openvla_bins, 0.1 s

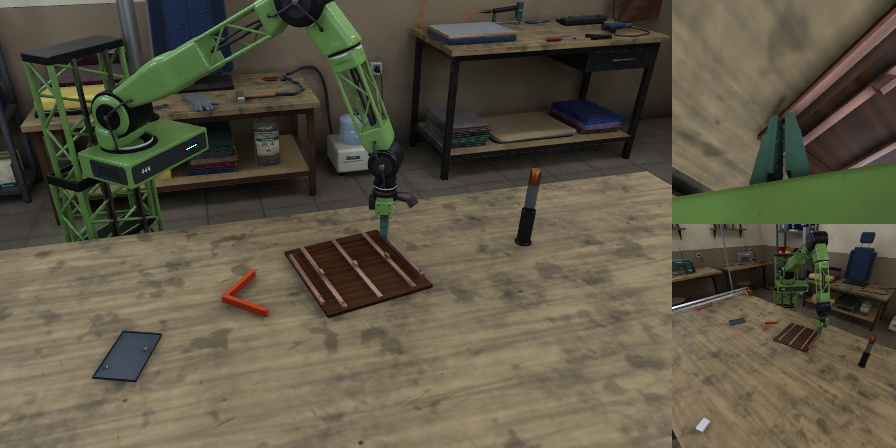R 141 35 1650, 2 87 50, -14 50 -86, 6. Base. Camera 874, -1 -87 -50

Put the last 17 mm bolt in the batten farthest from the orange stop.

128 127 127 128 128 128 49 128 128 128
